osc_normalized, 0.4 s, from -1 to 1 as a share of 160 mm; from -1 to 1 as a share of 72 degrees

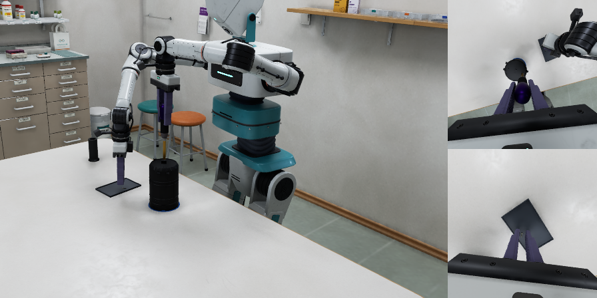R 523 -138 40, 3 -2 -100, -47 -88 0, 16. L 422 30 314, 2 -1 -100, 0 -100 1, 35. Base. Camera 1179 1447 805, -55 -76 -35, -82 57 4

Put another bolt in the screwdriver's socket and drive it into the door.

[0.000, 0.000, 0.000, 0.000, 0.000, 0.000, 0.74, 0.000, 0.000, -0.007, 0.000, 0.000, 0.000, 1.00, 0.000, 0.000, 0.000]
